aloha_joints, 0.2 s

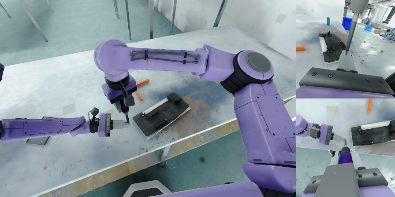R joints 104 14 93 97 -39 -115 92, 419 41 236, 2 1 -100, 50 -87 0, 37. L joints 101 47 37 109 49 -49 44, 420 50 82, 0 -98 -19, -100 0 1, 2. Torso joints 687. Base. Camera 125 -10 636, 61 -8 -78, -14 -99 0
[1.765, 0.825, 0.650, 1.895, 0.862, -0.861, 0.777, 0.03, 1.813, 0.252, 1.619, 1.697, -0.676, -2.002, 1.600, 0.39, 0.687, 0.000, 0.000, 0.000]

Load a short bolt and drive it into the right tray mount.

[1.780, 0.826, 0.644, 1.902, 0.857, -0.852, 0.781, 0.06, 1.802, 0.254, 1.610, 1.705, -0.696, -1.990, 1.597, 0.01, 0.687, 0.000, 0.000, 0.000]
